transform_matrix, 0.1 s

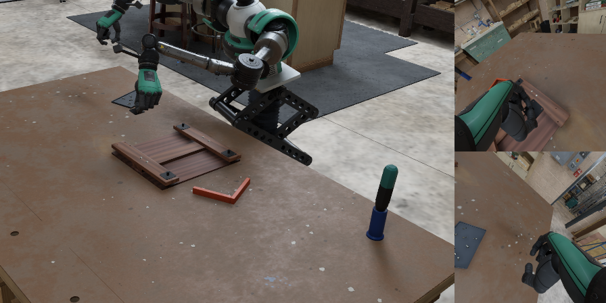R 572 -229 933, 0 0 -100, 97 26 0, 8, tips 17 31 107, 18 64 108, 6 43 74, -10 40 66, -21 39 59. L 660 363 905, 22 -4 -97, -14 -99 0, 0, tips 18 -36 106, 19 -54 108, 7 -44 67, -10 -42 59, -21 -40 54. Base. Camera 1245 2053 1714, -42 -78 -47, -89 45 5
right matrix: -0.256 0.967 0.000 0.572 0.967 0.256 0.002 -0.229 0.002 0.000 -1.000 0.933; gripper: 0.008; thumb: 0.017 0.031 0.107; index: 0.018 0.064 0.108; middle: 0.006 0.043 0.074; ring: -0.010 0.040 0.066; little: -0.021 0.039 0.059
left matrix: 0.964 -0.143 0.223 0.660 -0.138 -0.990 -0.037 0.363 0.226 0.005 -0.974 0.905; gripper: 0.000; thumb: 0.018 -0.036 0.106; index: 0.019 -0.054 0.108; middle: 0.007 -0.044 0.067; ring: -0.010 -0.042 0.059; little: -0.021 -0.040 0.054
base: 0.000 0.000 0.000

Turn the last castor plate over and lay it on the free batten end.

right matrix: -0.256 0.967 0.000 0.572 0.967 0.256 0.002 -0.230 0.002 0.000 -1.000 0.933; ring: -0.010 0.041 0.066; little: -0.021 0.039 0.060
left matrix: 0.964 -0.143 0.223 0.661 -0.138 -0.990 -0.036 0.362 0.226 0.004 -0.974 0.902; thumb: 0.018 -0.039 0.105; index: 0.020 -0.051 0.106; middle: 0.006 -0.044 0.066; ring: -0.010 -0.041 0.060; little: -0.021 -0.040 0.055
